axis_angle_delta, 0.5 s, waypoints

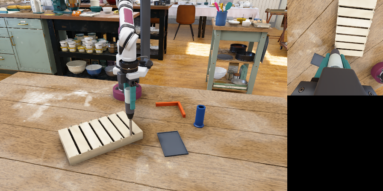R 414 142 951, 1 -1 -100, -73 -69 0, 35. Camera 1113 360 1376, -86 -20 -47, -23 97 0

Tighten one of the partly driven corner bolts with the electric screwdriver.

position: 0.3 -0.9 0.0; rotation: 0.98 0.21 0.00 3.0; gripper: 0.1
